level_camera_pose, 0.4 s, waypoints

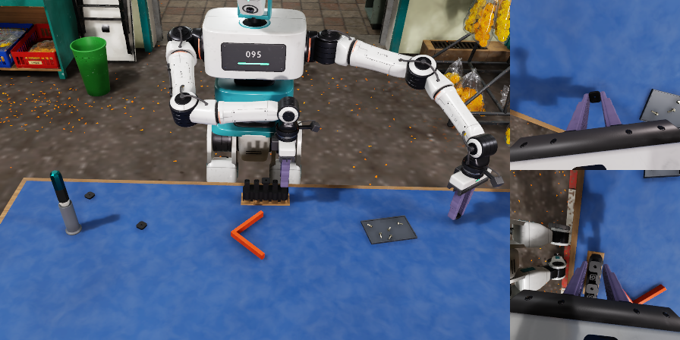R 103 988 1157, 0 100 0, -2 0 -100, 38. L 640 1043 1063, 0 100 0, -84 0 -54, 27. Base. Camera 1082, 1 64 77, 100 -1 0
R526747539500600500498500400038 L660761516500600500416500446027 B500500500

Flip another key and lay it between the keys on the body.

R519733537518598500479504402008 L627746515470595502429479433000
